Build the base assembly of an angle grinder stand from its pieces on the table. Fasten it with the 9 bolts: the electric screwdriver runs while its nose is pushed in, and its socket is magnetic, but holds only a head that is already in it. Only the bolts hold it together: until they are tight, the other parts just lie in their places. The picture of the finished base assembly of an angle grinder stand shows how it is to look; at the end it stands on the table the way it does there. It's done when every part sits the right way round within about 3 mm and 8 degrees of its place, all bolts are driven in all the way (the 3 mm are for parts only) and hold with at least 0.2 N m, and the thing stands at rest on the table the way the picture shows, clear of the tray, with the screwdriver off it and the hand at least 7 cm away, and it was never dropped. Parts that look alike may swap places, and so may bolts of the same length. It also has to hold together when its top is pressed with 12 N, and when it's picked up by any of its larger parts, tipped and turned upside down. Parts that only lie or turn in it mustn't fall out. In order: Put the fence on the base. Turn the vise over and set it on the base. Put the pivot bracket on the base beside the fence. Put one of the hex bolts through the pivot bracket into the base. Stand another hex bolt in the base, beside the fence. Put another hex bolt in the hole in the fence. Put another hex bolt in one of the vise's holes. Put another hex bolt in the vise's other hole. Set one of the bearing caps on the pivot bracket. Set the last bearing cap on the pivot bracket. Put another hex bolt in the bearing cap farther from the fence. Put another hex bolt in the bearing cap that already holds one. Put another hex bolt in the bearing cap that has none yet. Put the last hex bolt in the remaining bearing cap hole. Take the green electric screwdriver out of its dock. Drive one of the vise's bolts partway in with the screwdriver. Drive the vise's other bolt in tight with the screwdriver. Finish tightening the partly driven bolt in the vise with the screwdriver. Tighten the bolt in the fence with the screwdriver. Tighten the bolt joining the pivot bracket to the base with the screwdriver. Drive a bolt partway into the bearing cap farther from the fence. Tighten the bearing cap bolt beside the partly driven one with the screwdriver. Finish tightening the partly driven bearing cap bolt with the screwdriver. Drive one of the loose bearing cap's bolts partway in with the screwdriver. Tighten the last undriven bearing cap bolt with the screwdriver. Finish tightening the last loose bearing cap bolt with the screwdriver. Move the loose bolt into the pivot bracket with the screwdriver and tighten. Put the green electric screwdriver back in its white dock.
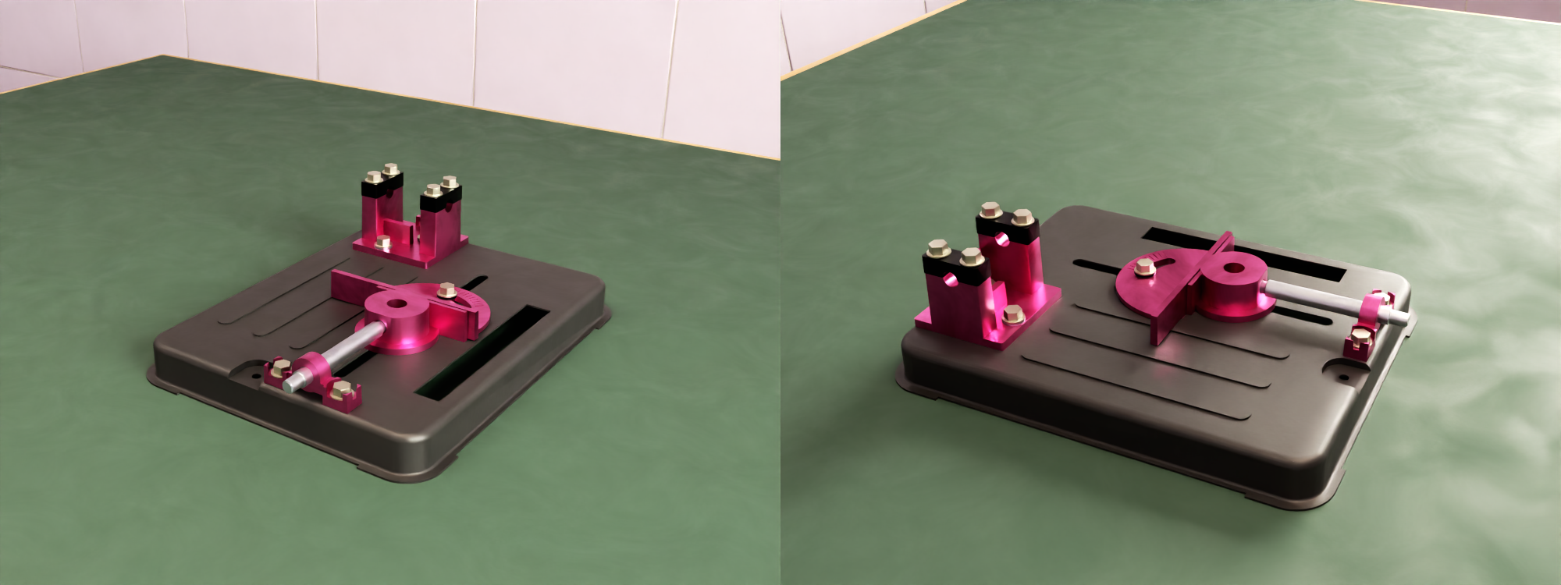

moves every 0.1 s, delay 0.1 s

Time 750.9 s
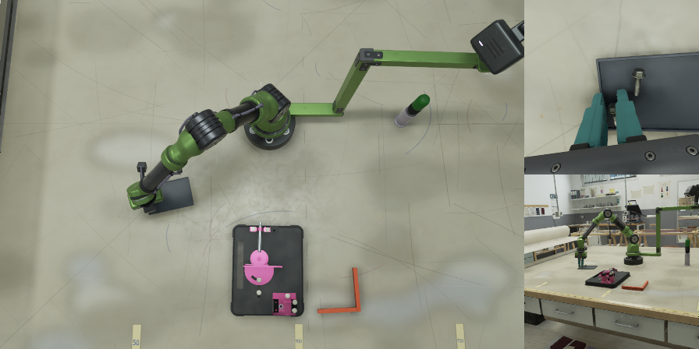C579 R411839292486599503594512532014e469730320

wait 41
R500497500500501499500
R501494499
R503486498499504497500
R507479496498507495500
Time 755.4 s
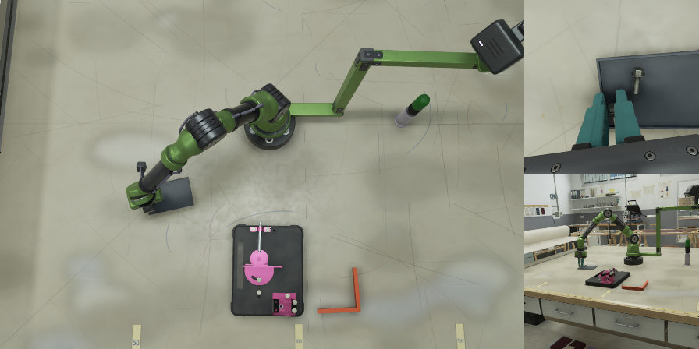C579 R411837292488599503595511530014e470729321

R513474491497512491500
R520471484496517487500
R528470479497521484500
R535471474498523483500
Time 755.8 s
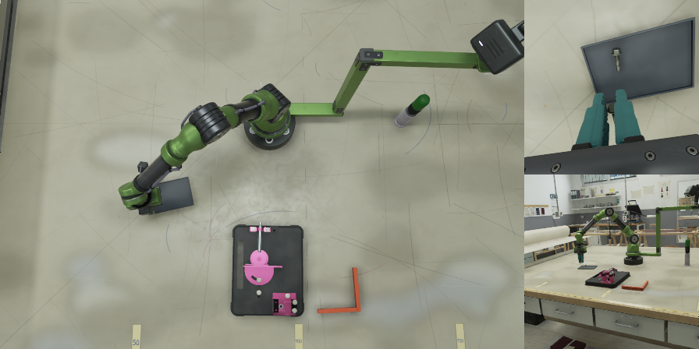C579 R417827288500600499599500513014e472727323

R539476470499524482500
R541482468500524481500
R542485465502523480500
R542487463503523479500
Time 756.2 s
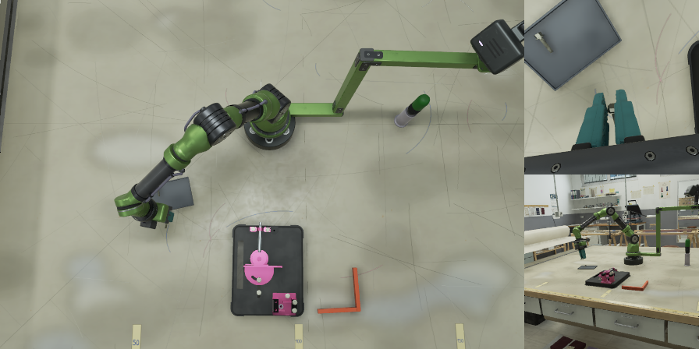C579 R433816275525596493594474477014e474726321

R542488464504522479500
R541489467506521479500
R541491467508521479500
R541491466509520479500
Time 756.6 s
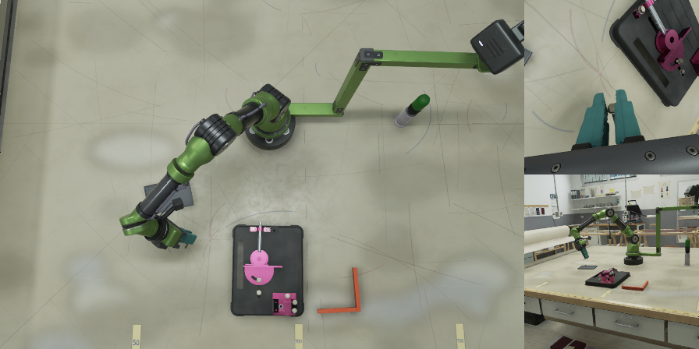C579 R452811260551585487568451446014e475730316

R542491465510518479500
R544493463511517478500
R542495463512516478500
R540497466513515478500
